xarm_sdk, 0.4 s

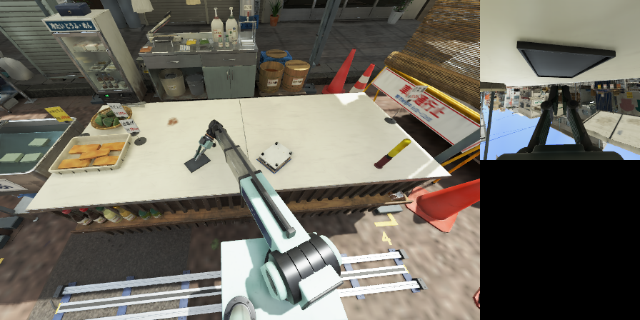R 692 378 51, -59 60 -55, -69 -72 -4, 6. Base. Head -5 52. Camera 29 163 852, 61 -6 -79, -9 -100 0
arm.set_servo_cartesian([691.7, 377.7, 50.8, -175.3, 56.8, -39.9])
arm.set_gripper_position(56)
base.move(0.0, 0.0, 0.0)
head.move(-5.4, 52.5)

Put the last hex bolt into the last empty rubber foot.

arm.set_servo_cartesian([684.3, 271.4, 82.3, -170.6, 37.8, -27.0])
arm.set_gripper_position(53)
base.move(0.0, 0.2, 0.0)
